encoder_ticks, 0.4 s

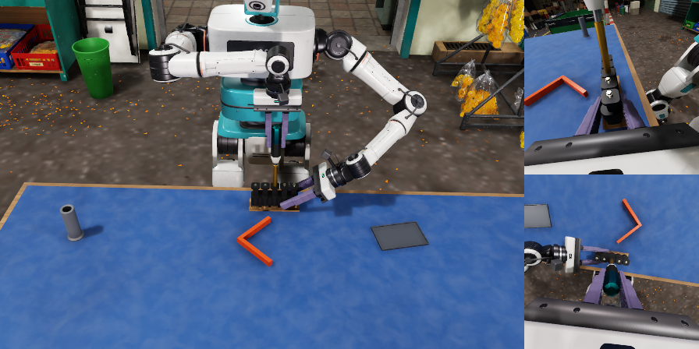R joints 103 4 -85 93 -77 95 88, 374 56 252, 0 0 -100, 3 -100 0, 30. L joints 26 56 -55 105 -70 47 -75, 374 90 28, 2 -84 -55, -100 -3 0, 41. Torso joints 345. Base. Camera 1529 54 1082, -77 -2 -64, -4 100 1
3219,2094,1077,3101,1175,3126,3047,30,2344,2683,1425,3240,1252,2585,1195,41,345,0,0,2048

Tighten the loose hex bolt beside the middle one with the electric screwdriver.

3238,2076,1092,3072,1193,3145,3042,0,2344,2683,1425,3241,1250,2584,1194,1,345,0,0,2048
